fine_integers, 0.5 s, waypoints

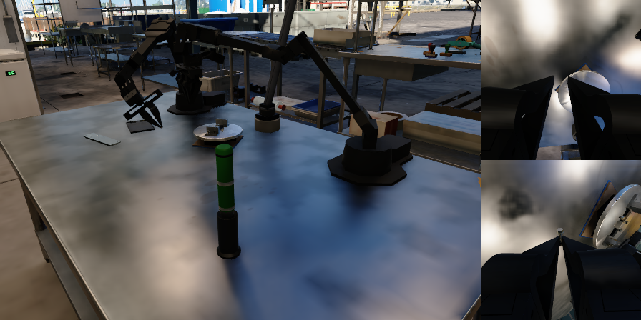R 385 -149 67, -36 45 -82, -76 37 54, 3. L 358 33 185, 0 1 -100, -26 -97 0, 17. Camera 915 945 438, -58 -71 -40, -77 64 -3
38463,-14893,6697,14567,-25211,-9095,288,35763,3324,18489,-31105,4042,43,1733

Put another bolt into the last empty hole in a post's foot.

39067,-9793,8342,6964,-25330,-10392,0,35748,3312,18480,-31105,4018,32,1733
